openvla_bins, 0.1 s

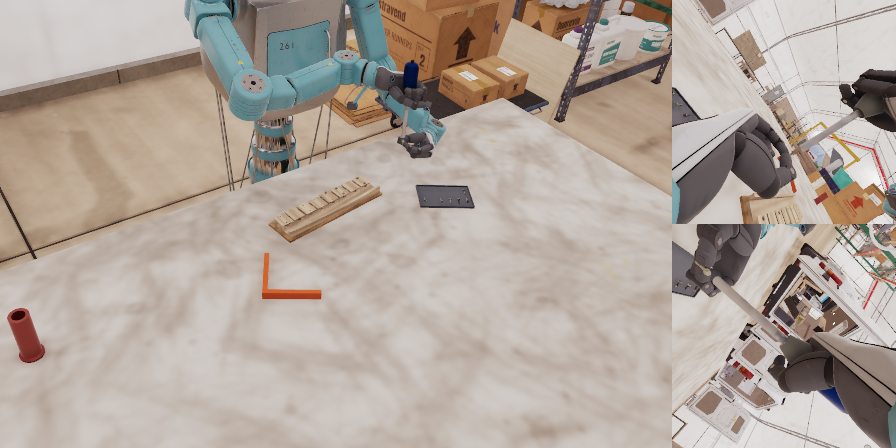R 213 -301 1590, 53 60 -60, 84 -29 45, 0, tips 37 63 103, 20 34 73, 6 33 72. L 174 -210 1728, -83 7 -55, -49 -56 67, 0, tips 18 -39 106, 19 -52 108, 7 -44 70. Base. Camera 1060, 6 -77 -64

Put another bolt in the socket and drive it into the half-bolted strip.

128 128 128 128 128 128 0 128 128 128 128 128 128 128 128 128 128 128 128 128 128 128 0 128 128 128 128 128 128 128 128 128 128 128 128
